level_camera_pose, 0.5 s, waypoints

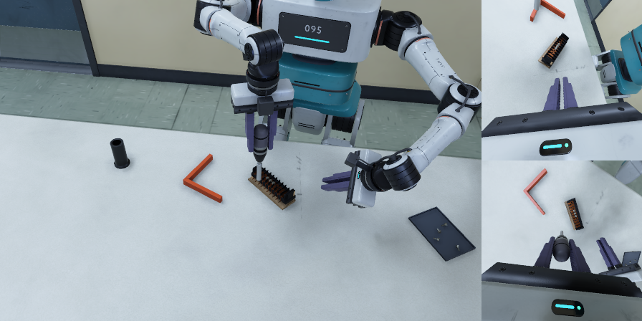R 47 712 775, 0 100 0, 98 0 18, 35. L 230 862 784, -42 73 54, 22 -49 84, 8. Base. Camera 961, 0 70 71, 100 0 0
R512678444500600500598500518035 L557715446458573554522451584008 B500500500

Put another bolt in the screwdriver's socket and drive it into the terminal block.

R512678444500600500598500518026 L586715439470585544448447567009
